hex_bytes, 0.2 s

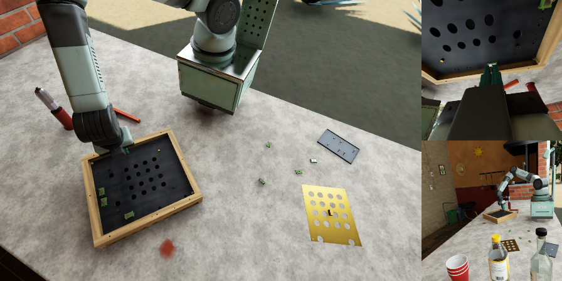R -254 558 314, -13 96 26, -89 0 -45, 6. Camera 644, 5 84 54, 100 -6 0

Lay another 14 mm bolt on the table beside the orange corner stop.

803804835800800800FF5
